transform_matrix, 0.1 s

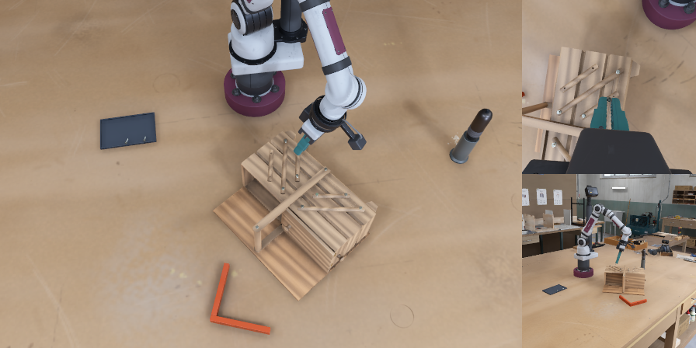R 304 71 169, -15 -25 -96, -64 76 -10, 6. Camera 879 -82 1090, -49 5 -87, 13 99 -1
matrix: -0.756 -0.637 -0.150 0.304 -0.595 0.765 -0.247 0.071 0.272 -0.098 -0.957 0.169; gripper: 0.006

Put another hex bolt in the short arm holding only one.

matrix: -0.754 -0.638 -0.159 0.302 -0.598 0.765 -0.239 0.075 0.274 -0.086 -0.958 0.158; gripper: 0.005
